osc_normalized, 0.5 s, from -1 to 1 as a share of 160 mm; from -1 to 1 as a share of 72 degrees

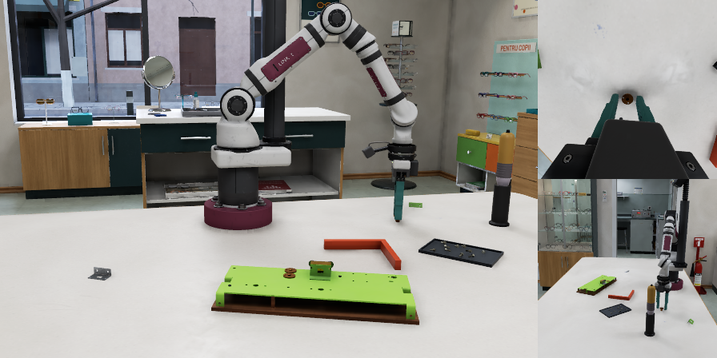R 90 389 23, 0 0 -100, 92 -38 1, 32. Camera 1318 -231 385, -95 22 -20, 23 97 1

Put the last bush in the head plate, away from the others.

[0.000, -0.002, -0.008, 0.000, 0.000, 0.000, 0.99]
